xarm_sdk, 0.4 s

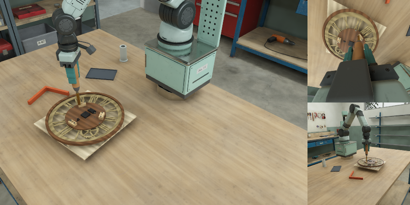R 456 -142 207, 0 -1 -100, -76 -65 1, 34. Camera 889 698 791, -57 -54 -62, -70 71 2
arm.set_servo_cartesian([456.1, -142.2, 207.0, 179.5, -0.6, -49.4])
arm.set_gripper_position(308)

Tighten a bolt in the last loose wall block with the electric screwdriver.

arm.set_servo_cartesian([456.1, -141.9, 209.7, 180.0, -0.2, -49.4])
arm.set_gripper_position(2)
